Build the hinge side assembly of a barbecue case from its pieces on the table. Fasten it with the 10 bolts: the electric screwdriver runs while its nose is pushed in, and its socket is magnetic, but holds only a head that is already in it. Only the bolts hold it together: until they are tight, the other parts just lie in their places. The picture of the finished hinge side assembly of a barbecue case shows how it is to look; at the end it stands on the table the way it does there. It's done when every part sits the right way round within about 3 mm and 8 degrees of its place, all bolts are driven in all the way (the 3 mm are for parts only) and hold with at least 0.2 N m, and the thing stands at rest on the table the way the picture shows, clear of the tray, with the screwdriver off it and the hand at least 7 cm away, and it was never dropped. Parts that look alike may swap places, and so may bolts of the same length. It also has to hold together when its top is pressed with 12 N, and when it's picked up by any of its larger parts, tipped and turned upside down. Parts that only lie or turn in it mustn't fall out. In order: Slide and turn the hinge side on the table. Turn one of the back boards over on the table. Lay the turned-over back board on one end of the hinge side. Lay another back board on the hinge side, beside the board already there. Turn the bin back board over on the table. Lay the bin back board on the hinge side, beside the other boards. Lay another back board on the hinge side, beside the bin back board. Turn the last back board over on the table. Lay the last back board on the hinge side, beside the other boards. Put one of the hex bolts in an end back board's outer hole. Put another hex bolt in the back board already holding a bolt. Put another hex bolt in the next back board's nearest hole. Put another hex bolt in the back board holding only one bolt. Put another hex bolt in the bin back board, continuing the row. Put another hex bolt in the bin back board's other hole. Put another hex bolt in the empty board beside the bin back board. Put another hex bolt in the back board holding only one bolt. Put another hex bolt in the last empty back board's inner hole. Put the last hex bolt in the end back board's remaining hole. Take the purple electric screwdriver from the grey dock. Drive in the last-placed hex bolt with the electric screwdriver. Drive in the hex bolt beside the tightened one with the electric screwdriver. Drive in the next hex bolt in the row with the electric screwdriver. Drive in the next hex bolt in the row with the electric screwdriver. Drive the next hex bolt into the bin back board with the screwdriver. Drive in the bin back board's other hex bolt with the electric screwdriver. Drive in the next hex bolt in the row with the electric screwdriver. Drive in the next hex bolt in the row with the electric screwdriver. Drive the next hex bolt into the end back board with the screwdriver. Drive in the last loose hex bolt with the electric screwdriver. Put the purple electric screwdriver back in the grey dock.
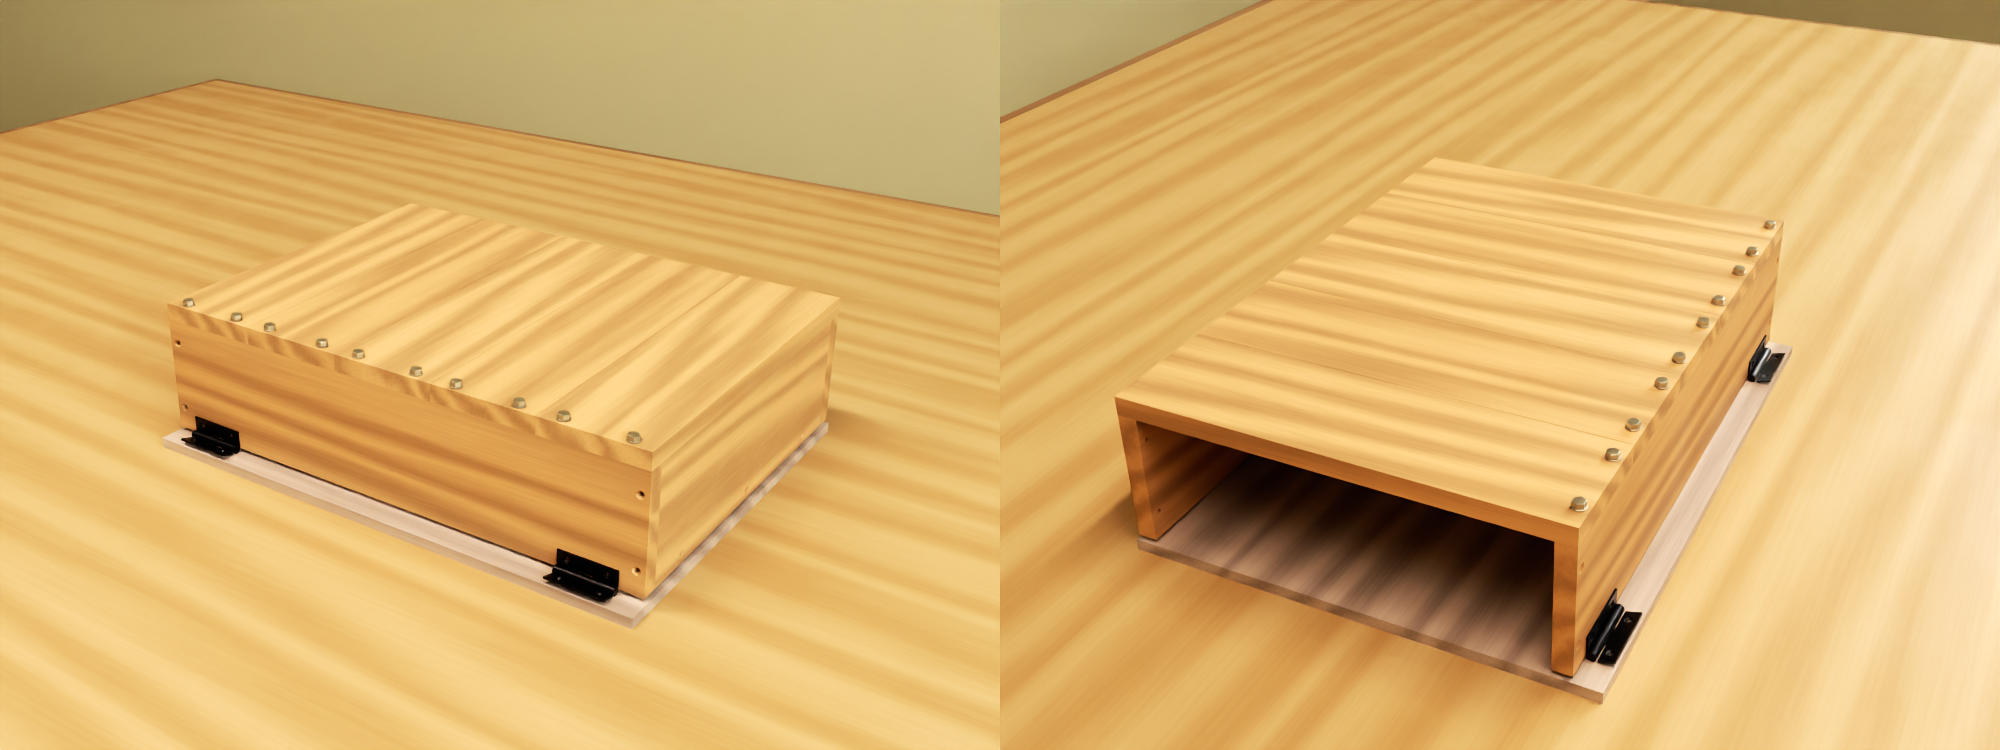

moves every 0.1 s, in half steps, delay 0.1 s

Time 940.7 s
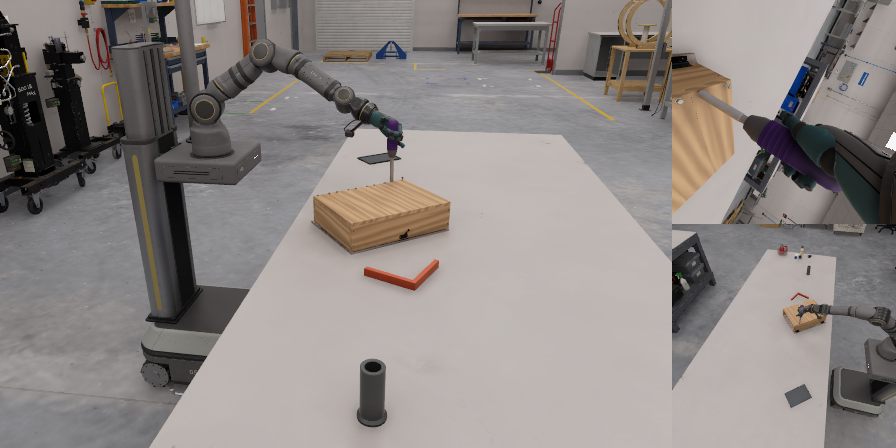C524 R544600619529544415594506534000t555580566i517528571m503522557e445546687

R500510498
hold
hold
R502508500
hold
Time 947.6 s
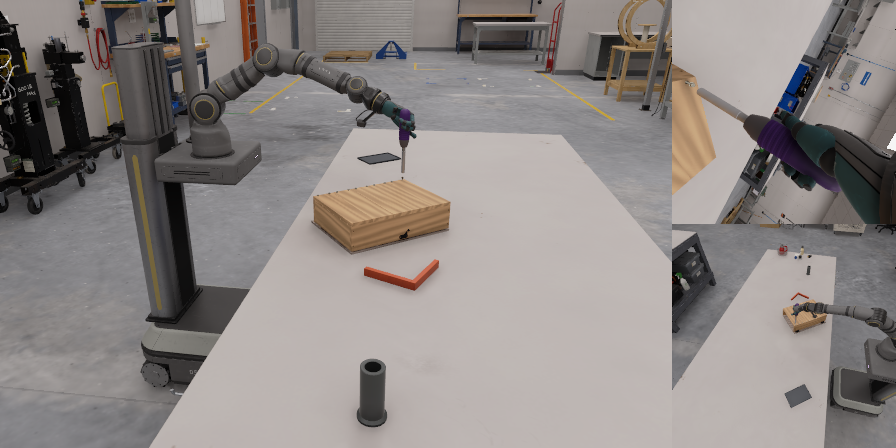C524 R553593623527543414594507533000t556580566i517528571m504522557e447549685

R496514502502500502500
R496522502
R498526500
R498528500
R498528500
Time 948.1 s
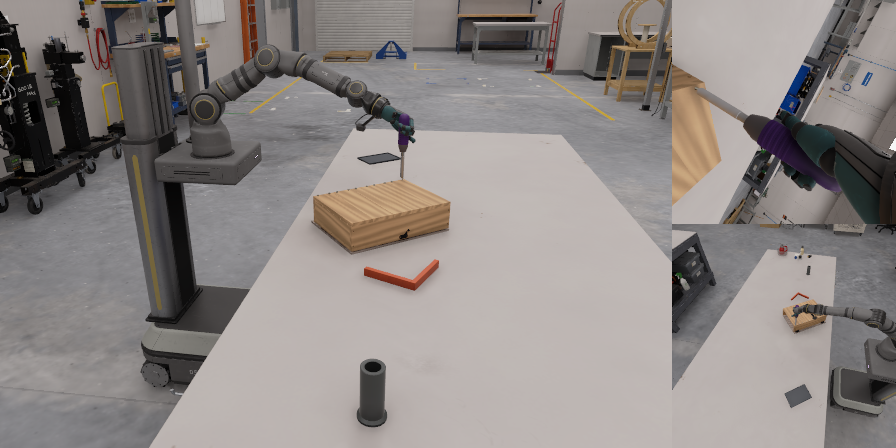C524 R553597623527543414594508534000t556580566i517528571m504522557e448550686

R498526500
R500518498
R500512496
hold
hold
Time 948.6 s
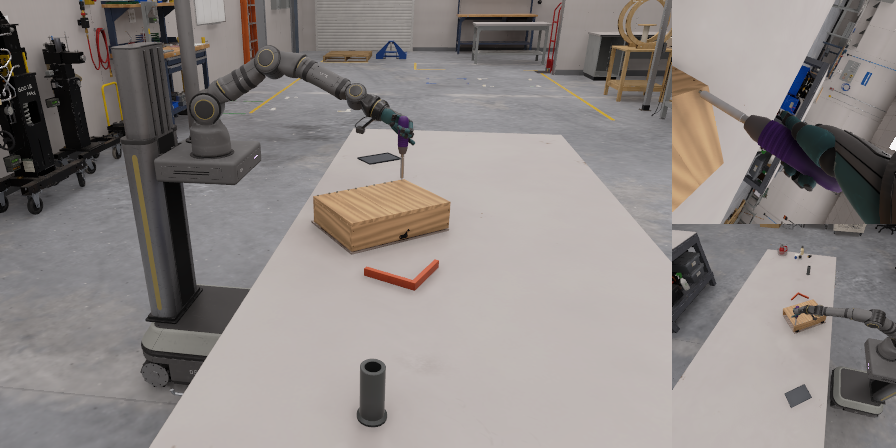C524 R552599623527544414594507534000t556580566i517528571m503522557e448551686

hold
hold
hold
R500510498
hold
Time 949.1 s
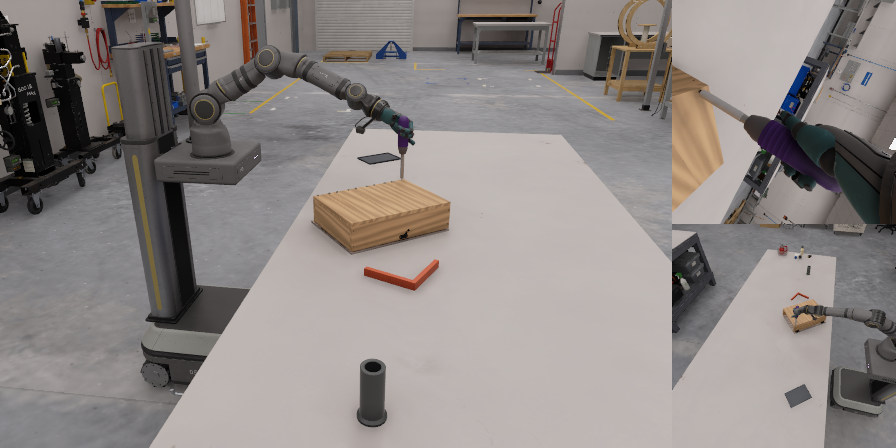C524 R552599623527544414594507534000t556580566i517528571m503522557e448551686

hold
hold
hold
R500510498
hold
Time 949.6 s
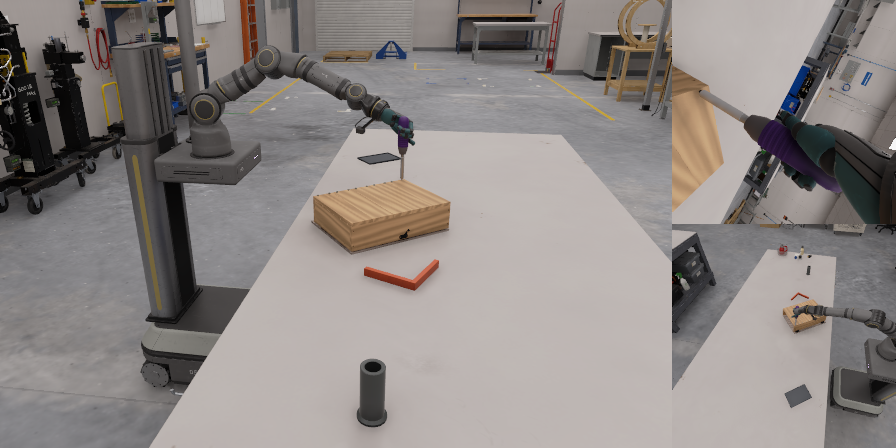C524 R552599623527544414594507534000t556580566i517528571m503522557e448551686

hold
hold
hold
R500510498
hold
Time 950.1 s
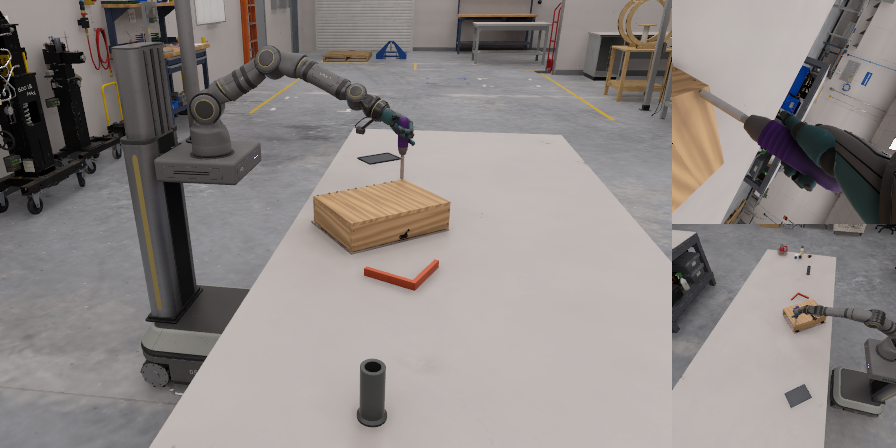C524 R552599623527544414594507534000t556580566i517528571m503522557e448551686

hold
hold
hold
hold
R500510498
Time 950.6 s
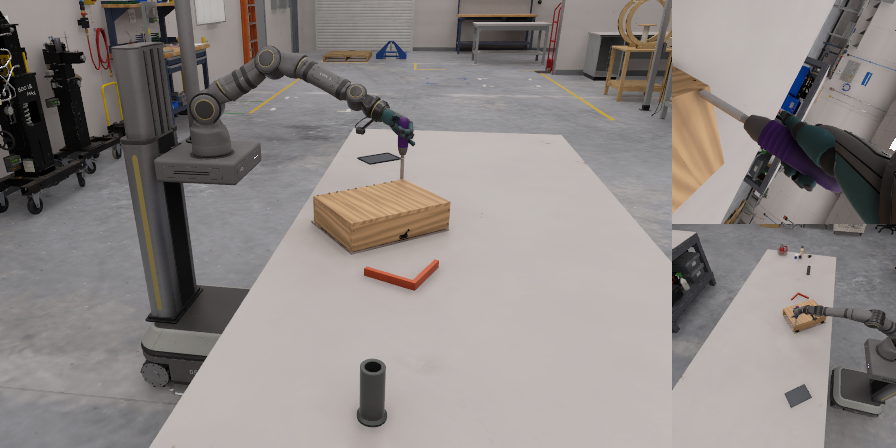C524 R552599623527544414594507534000t556580566i517528571m503522557e449551686

hold
hold
hold
hold
hold
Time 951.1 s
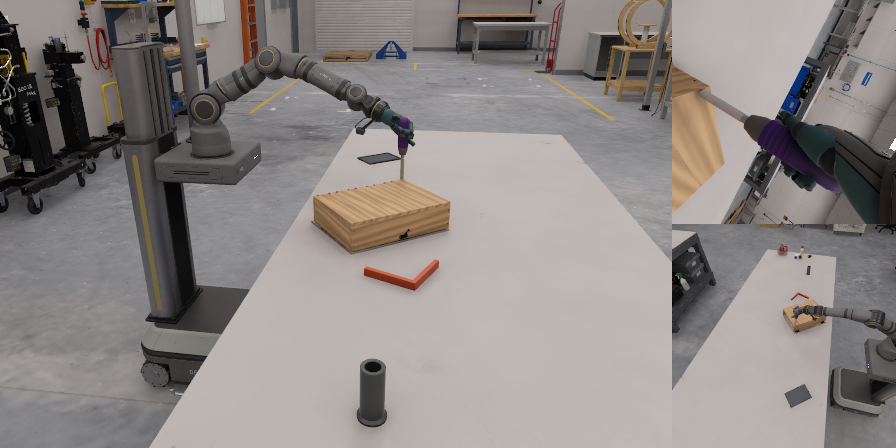C524 R552600623527544414594507534000t556580566i517528571m503522557e449551686

hold
R500510498
hold
hold
hold
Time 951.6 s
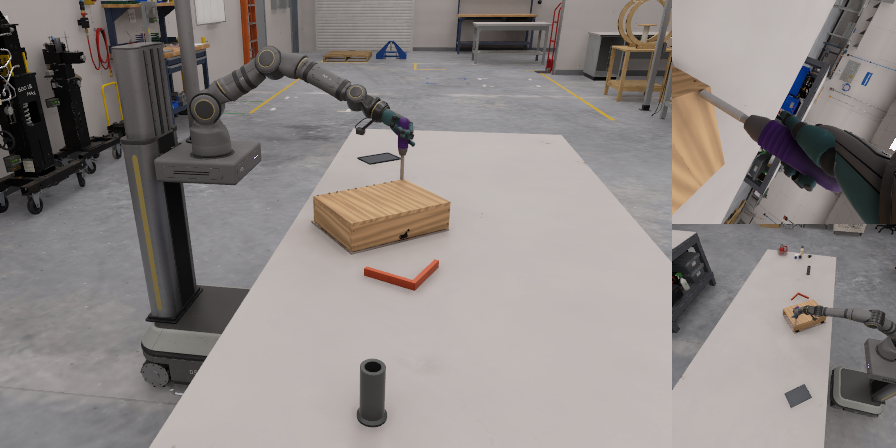C524 R552600623527544414594507534000t556580566i517528571m503522557e449552686

hold
hold
hold
R500510498
hold
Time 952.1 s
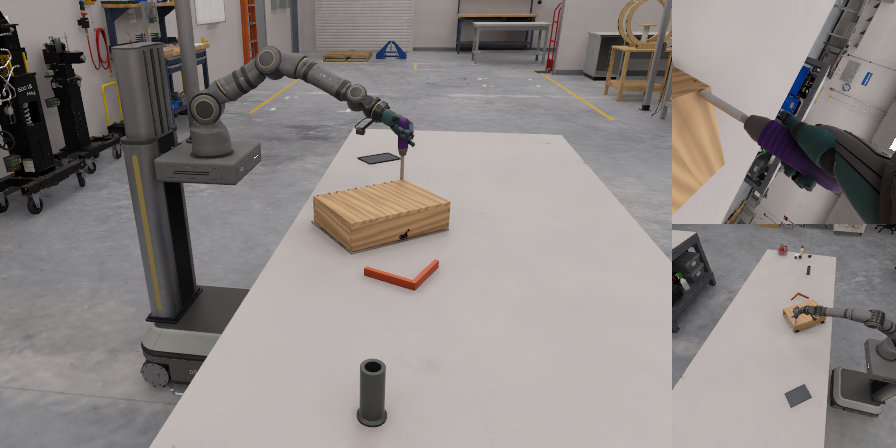C524 R552600623527544414594507534000t556580566i517528571m503522557e449552686

hold
hold
hold
hold
hold
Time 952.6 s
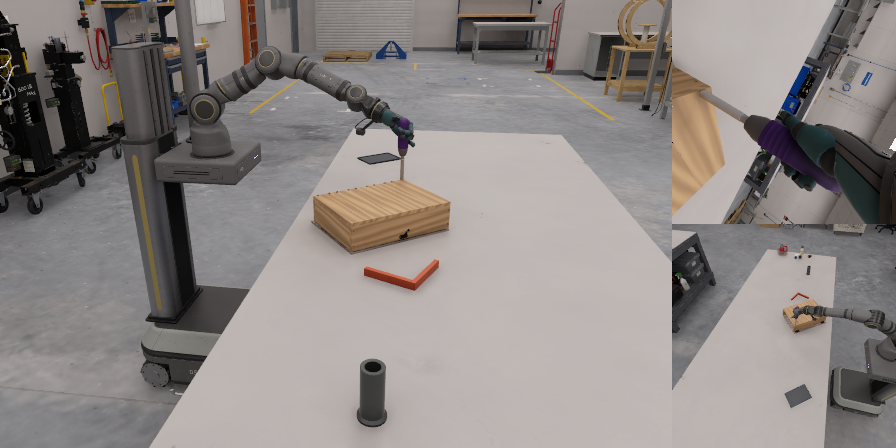C524 R552600623527544414594507534000t556580566i517528571m503522557e449552686

hold
R500510498
hold
hold
R498508498
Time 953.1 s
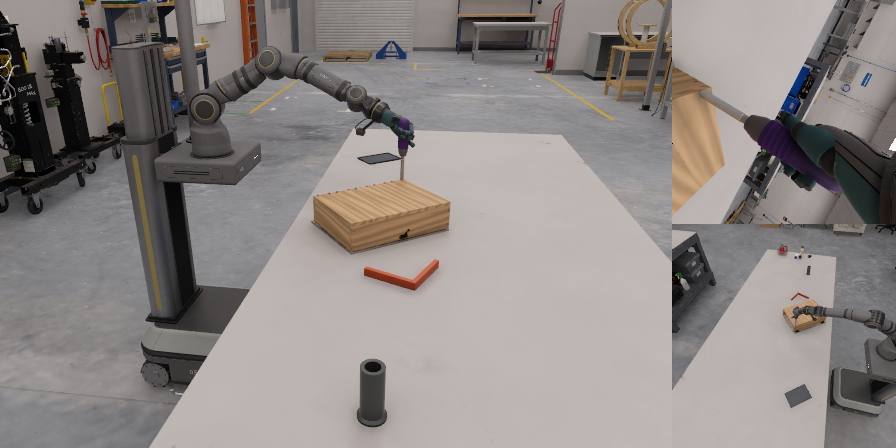C524 R553600623528544415594507534000t556580566i517528571m503522557e449552686

hold
hold
R500510498
hold
hold
R500508498
hold
hold
R500510498
hold
hold
hold
R500508498
hold
hold
R500510498
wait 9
R500504498
R500498498
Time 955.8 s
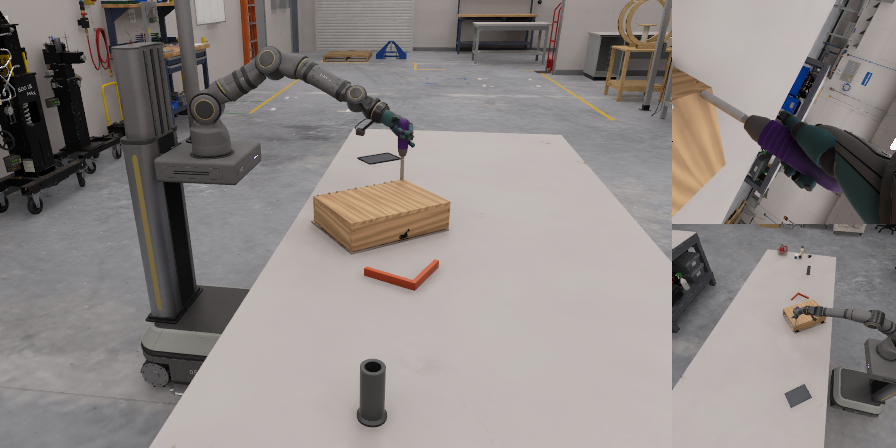C524 R552600623527544415594507534000t556580566i517528571m503522557e449552687

R500492498
R500488498
R500490498
hold
hold
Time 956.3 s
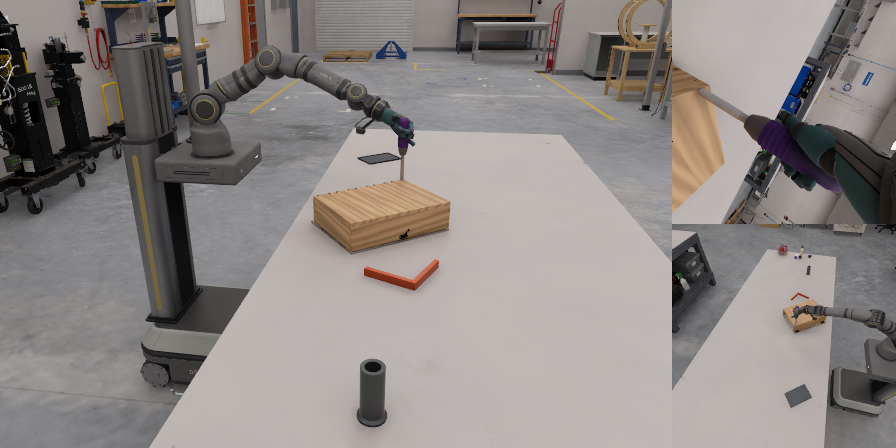C524 R553599623527544414594508533000t556580566i517528571m504522557e448551686

hold
hold
hold
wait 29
R496488494
R491474485
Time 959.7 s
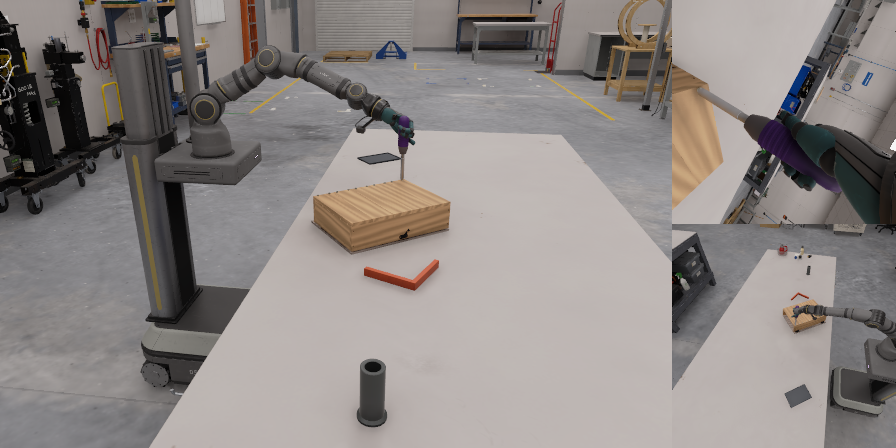C524 R553598623527544414594508533000t556580566i517528571m504522557e448551686

R478466465
R464472440
R453480419
R450488407
R448490404
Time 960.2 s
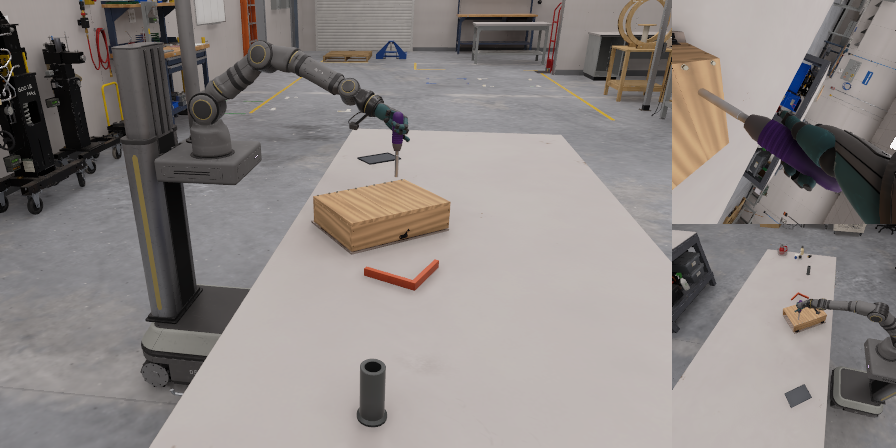C524 R546593612527544414594508533000t556580566i517528571m504522557e444546679

R446492406500500502500
R450492413
R455492421
R462492429
R466492440
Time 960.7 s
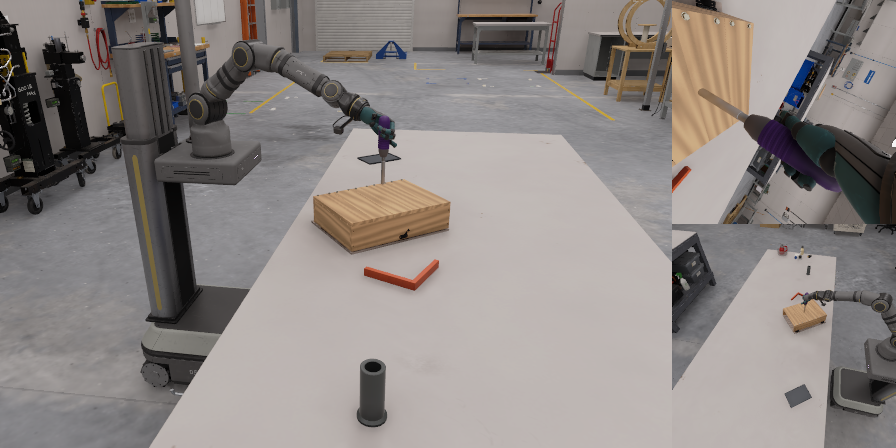C524 R535592592526543414594509533000t556580566i517528571m504522557e435543663

R475494456
R485498477
hold
hold
hold
hold
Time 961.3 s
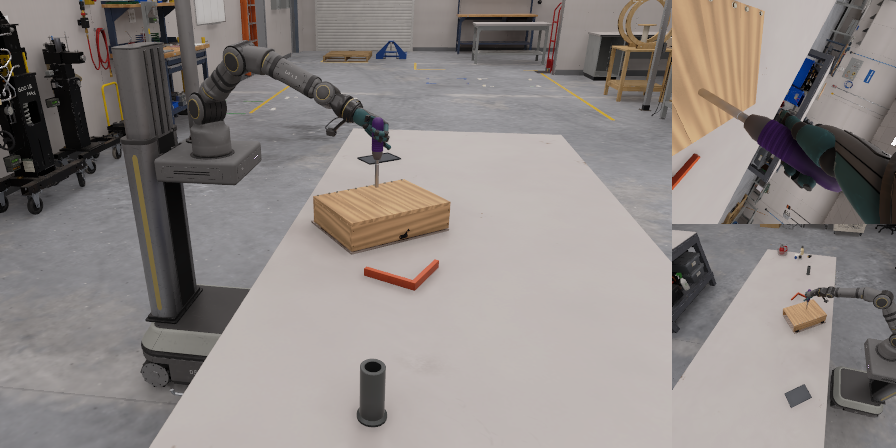C524 R531591584527543414594509533000t556580566i517528571m504522557e430544654

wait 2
B500496500
B501490500
B502483500
B502477500
R500498498 B503471500
B503465500
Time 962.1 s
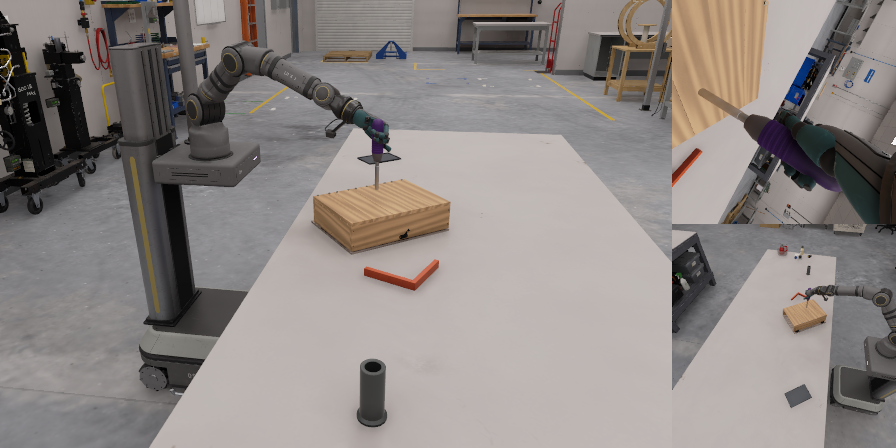C524 R530591578527543414594509533000t556580566i517528571m504522557e430544648

B504458500
B504453501
B505448501
B505444500
B506439500
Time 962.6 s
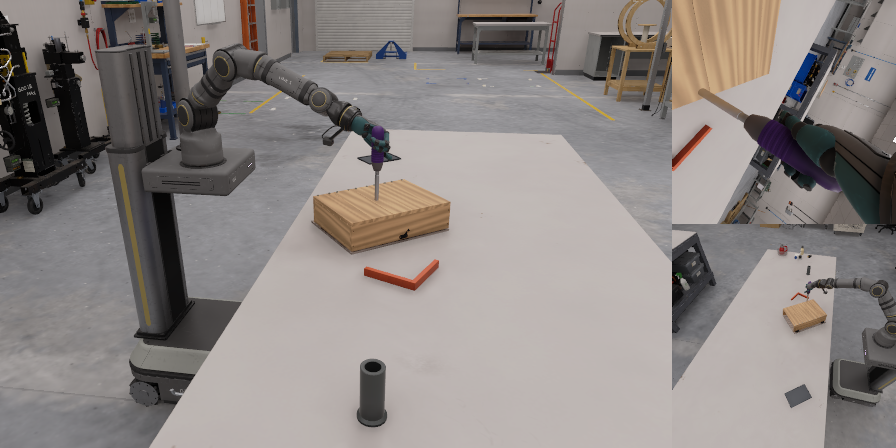C524 R529591556527543414594509533000t556580566i517528571m504522557e428544626

B506436500
B507432500
B507429500
B507427501
B507425501
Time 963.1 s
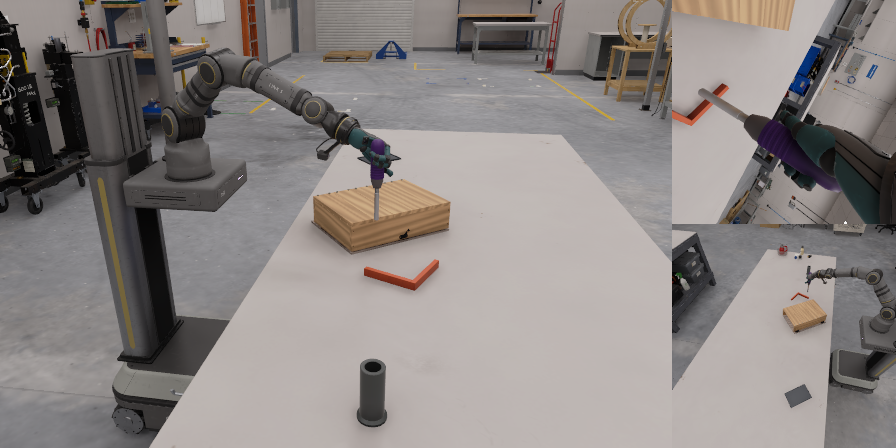C524 R527591522527543414594509533000t556580566i517528571m504522557e426544592

B507424500
B507423500
B507424500
B507424501
B507425501
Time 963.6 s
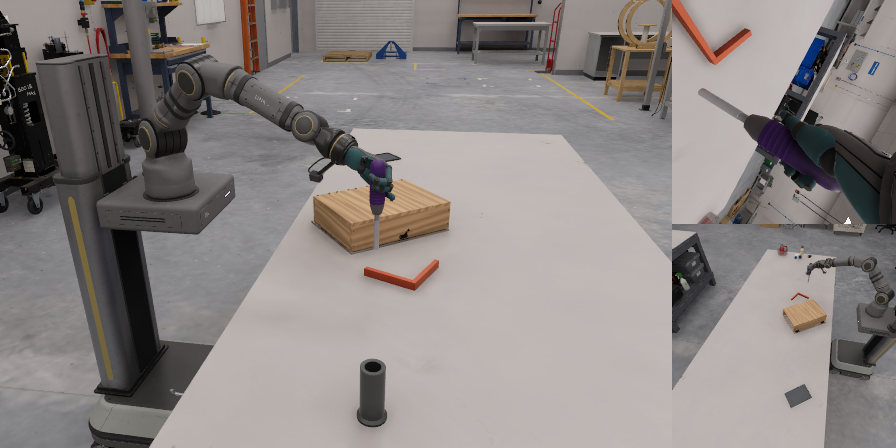C524 R524591483527543414594509534000t556580566i517528571m504522557e423544553

B507426500
B507429500
B506431500
B506435500
B506438500
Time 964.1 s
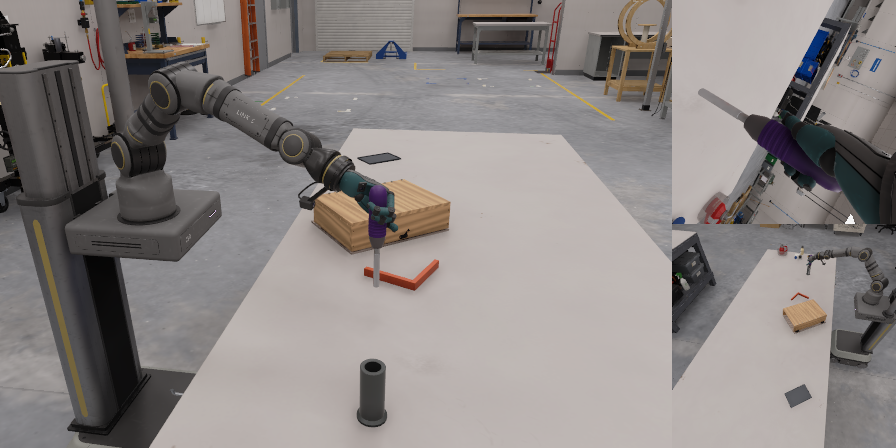C524 R522591445527543414594509534000t556580566i517528571m504522557e421544515

B506443501
B505447501
B504452500
B504458500
B503464500
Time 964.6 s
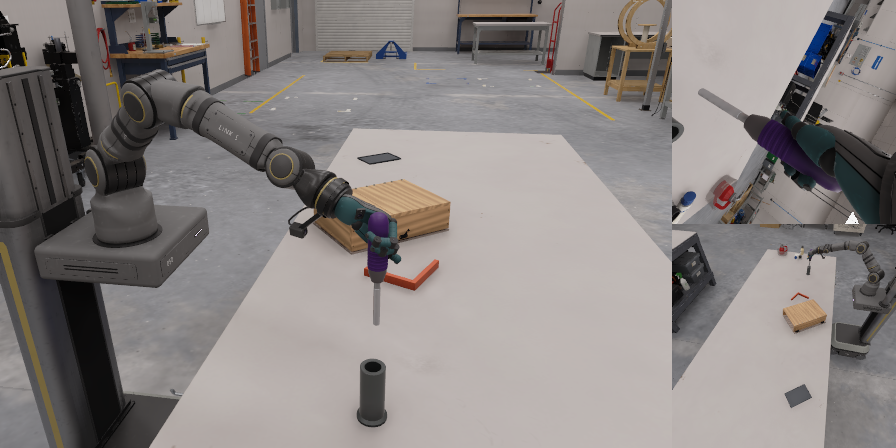C524 R520591416527543414594509534000t556580566i517528571m504522557e419544486

B503469500
B502475500
B502482500
B501489500
B501495500
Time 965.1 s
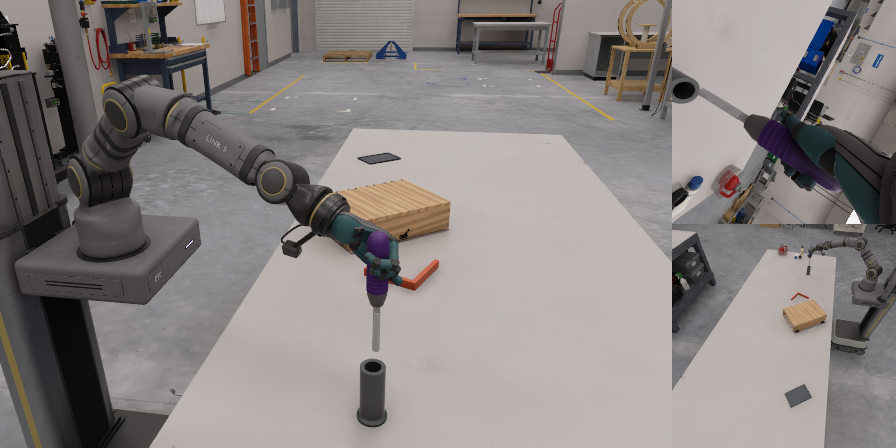C524 R519591401527544414594509534000t556580566i517528571m504522557e418544471

hold
hold
hold
hold
hold
hold
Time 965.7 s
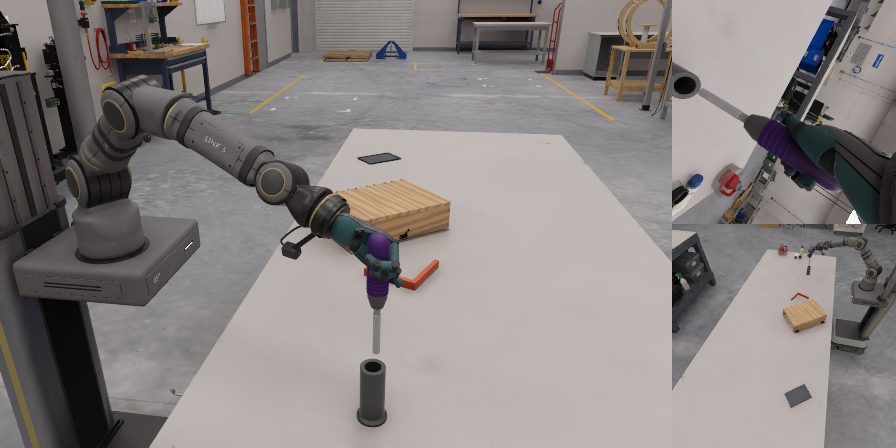C524 R519591400527543414594509534000t556580566i517528571m504522557e418544469

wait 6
R500500500
R496516498
R492536493502500498500
R492558493
R496568496
R500568502
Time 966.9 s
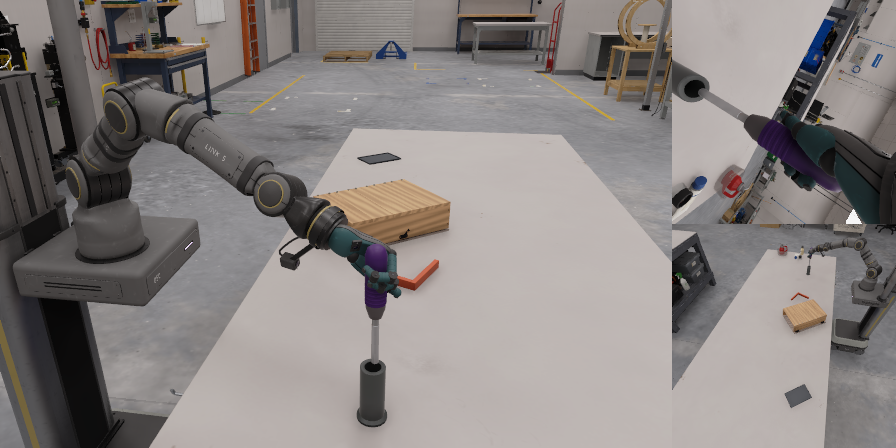C524 R518596399527544414594508534000t556580566i517528571m504522557e419545469

R500558502
R498548502
R498538502
R498522502
hold
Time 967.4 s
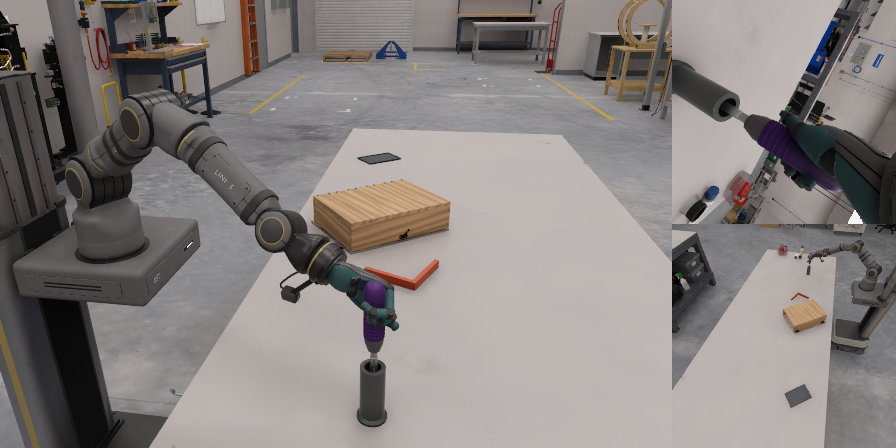C524 R518610399528544414594508534000t556580566i517528571m504522557e424550470

hold
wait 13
R500504500
R502518500
R504532500502500502500
R504536500
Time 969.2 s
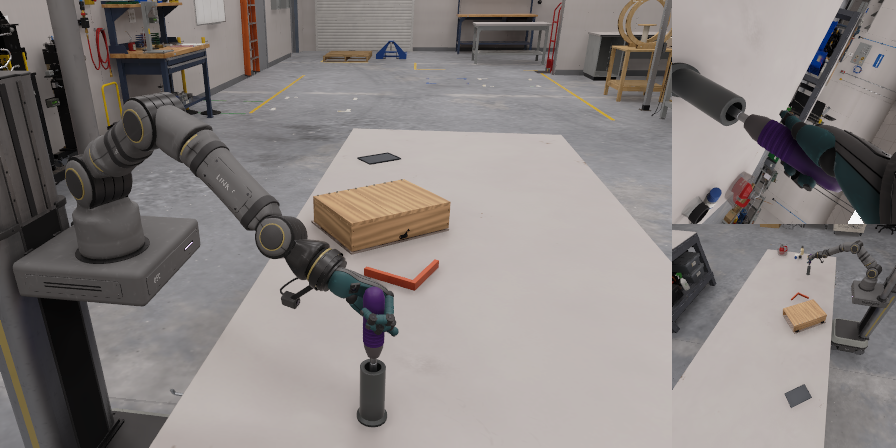C524 R518612399527544414594508534000t556580566i517528571m504522557e425551470

R502532500
R500518502
hold
hold
hold
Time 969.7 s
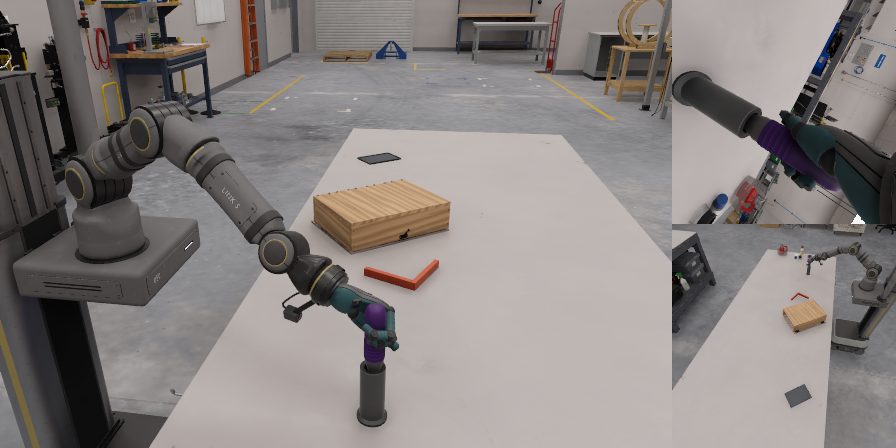C524 R518618399527544415594508534000t556580566i517528571m504522557e427554470

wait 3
R500500500
R500504500
R500506500
R500506500
R500506500
R500498500
hold
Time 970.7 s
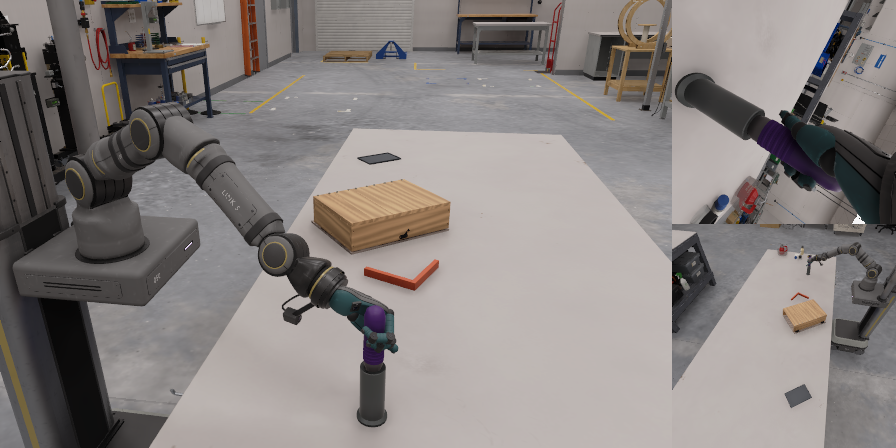C524 R518619399527545415594508534000t556580566i517528571m504522557e427555470

hold
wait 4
Ri501498493m501502492
R502500498t498501501i501501497m501503498
Ri501515509m501514518
Ri501531516m500534532
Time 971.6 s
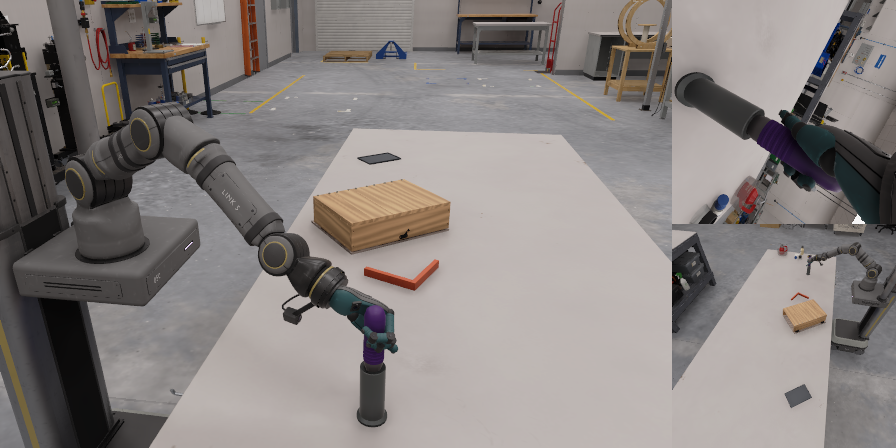C524 R518619399527544415594509534000t558579566i518528572m504522559e427554470

R502500500i502536514m500545531
Rt495502501i502532508m500539519
R500500498t495502500i501516502m500520507
Rt495502500i500505500m500509501
Rt497500500m500502500
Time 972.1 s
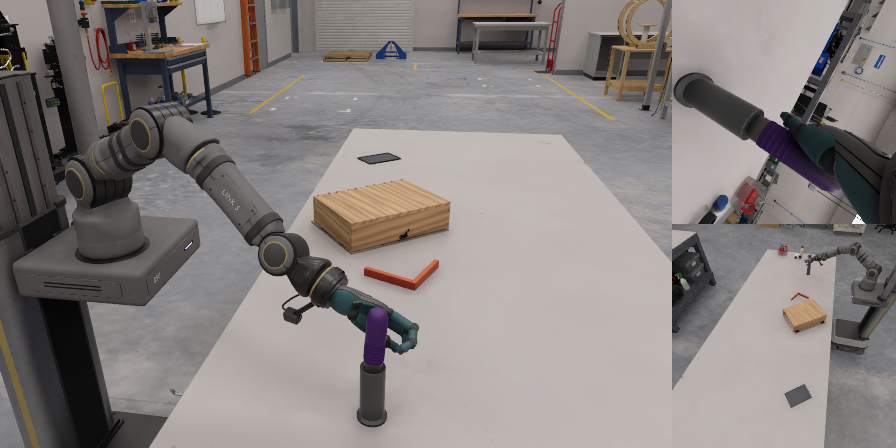C524 R518619399527544415594508534000t553581567i520569588m504569593e427554470

Rt500499500i500499500
Rt502498501
Rt501499500
hold
R500500498498500500500t501500500
Rt502499500
hold
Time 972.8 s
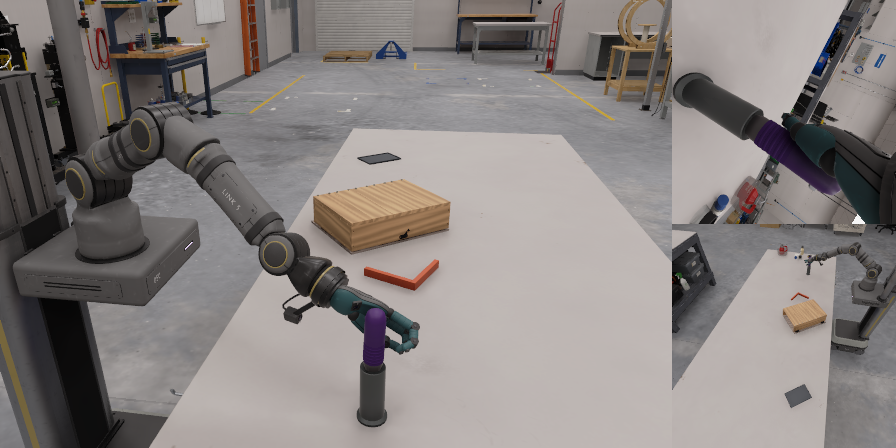C524 R518619399527545415594508534000t552581567i520568588m504570593e427554470

hold
hold
R495502512t500500501
R488502531t501500501
R481502549t501500500
R476500559
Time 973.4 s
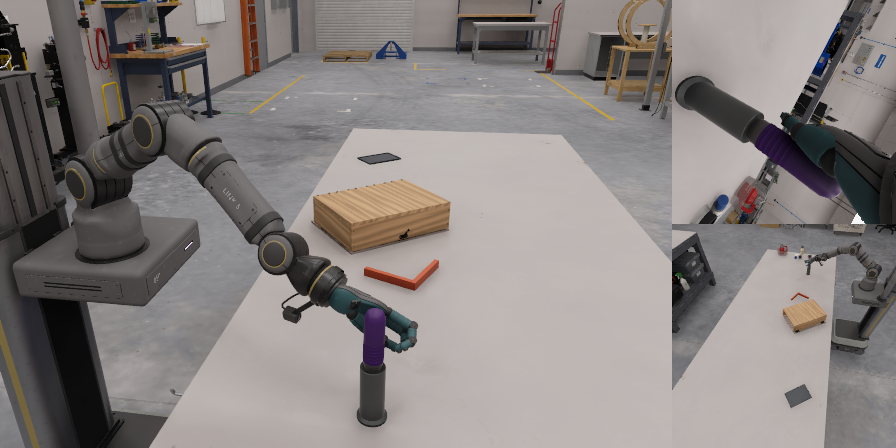C524 R517619401527544414594508534000t554580567i520568588m504570593e428553472

R476500559
R478498557
R481498551
R483498543
R490500527
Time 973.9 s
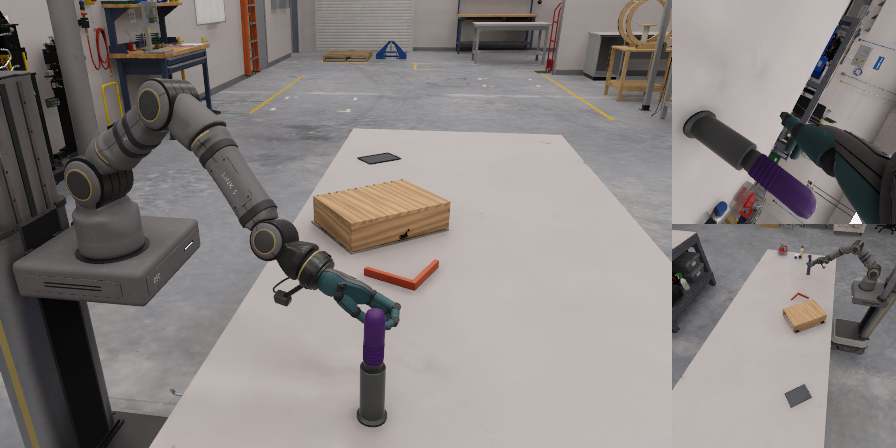C524 R513619414527544414594508534000t554580567i520568588m504570593e428545483

R495500514
hold
hold
hold
hold
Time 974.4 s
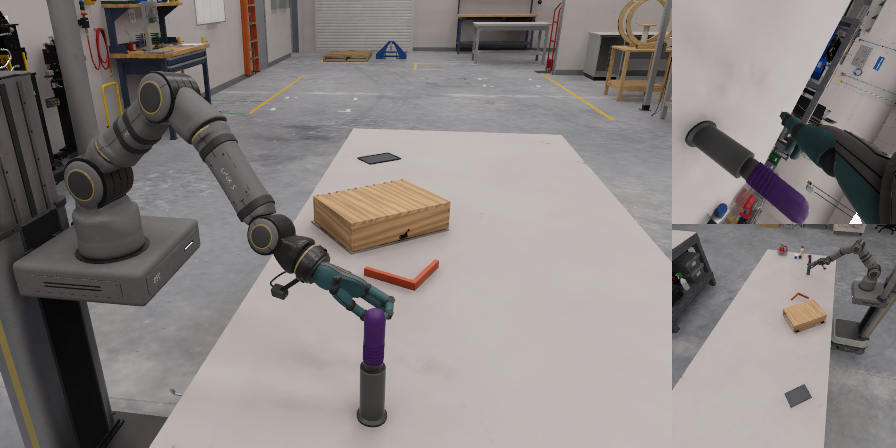C524 R511619418527544414594508534000t554580567i520568588m504570593e427544486

hold
hold
hold
hold
hold
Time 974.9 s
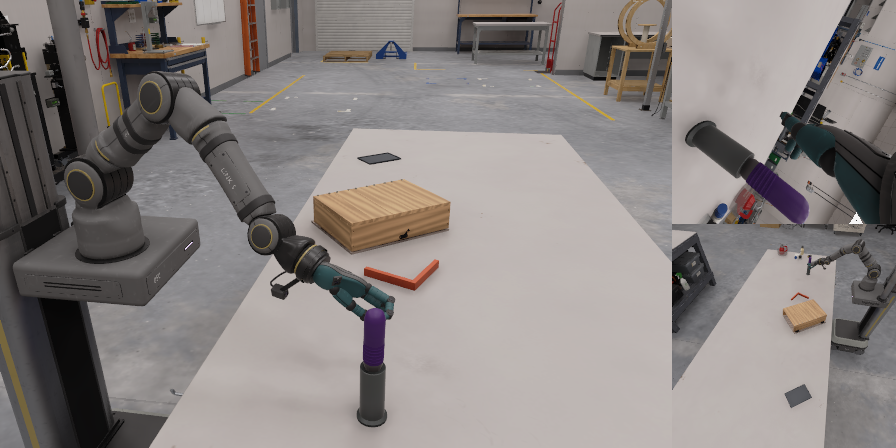C524 R511619418527544414594508534000t554580567i520568588m504570593e427544486

hold
hold
hold
hold
hold
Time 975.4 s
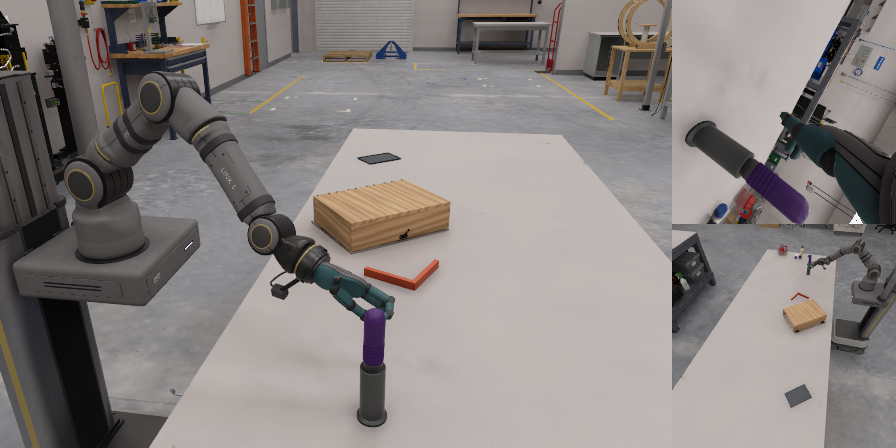C524 R511619418527544414594508534000t554580567i520568588m504570593e427544485

done
